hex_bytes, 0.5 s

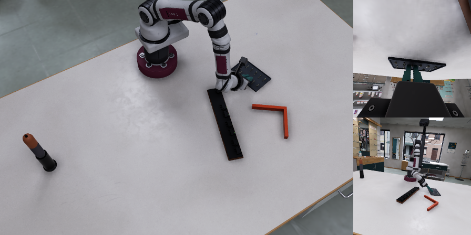R 280 1164 873, 51 64 57, -75 0 67, 6. Camera 1184, -1 86 51, 100 1 0

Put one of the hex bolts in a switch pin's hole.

82E6A54FF7F4AEA774ED4
